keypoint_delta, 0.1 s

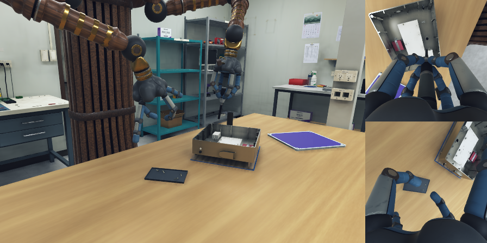R -77 228 922, 29 90 31, 81 -6 -58, 40, tips 0 -30 163, 146 0 157, 0 30 163, -146 0 157. L 195 171 1172, -13 99 -6, -97 -14 -19, 22, tips 0 20 177, 19 -1 177, 1 -22 177, -24 0 179. Base. Camera 1198, 0 25 97, 100 -1 0

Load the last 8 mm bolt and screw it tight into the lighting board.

R503493502479513471472516477i499500501m500499501r500500500 L519516518537507521509496508t499479487i474500483m494535475r538497472 B500500500
